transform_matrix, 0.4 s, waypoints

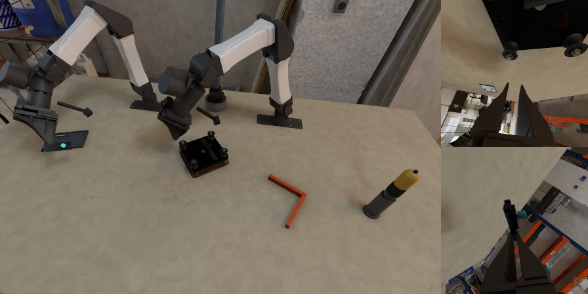R 462 -438 134, 84 15 -52, 25 74 62, 8. L 347 -70 118, 16 -58 -80, 96 26 1, 21. Camera 841 160 618, -68 -11 -73, -17 99 1
right matrix: -0.480 0.251 0.841 0.462 0.656 0.739 0.153 -0.438 -0.583 0.625 -0.519 0.134; gripper: 0.008
left matrix: -0.207 0.965 0.164 0.347 0.769 0.264 -0.582 -0.070 -0.605 0.005 -0.796 0.118; gripper: 0.021

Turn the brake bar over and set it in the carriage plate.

right matrix: -0.554 0.040 0.831 0.466 0.692 0.577 0.434 -0.313 -0.462 0.816 -0.348 0.163; gripper: 0.000
left matrix: 0.137 0.980 0.147 0.353 0.625 0.030 -0.780 -0.067 -0.768 0.199 -0.608 0.140
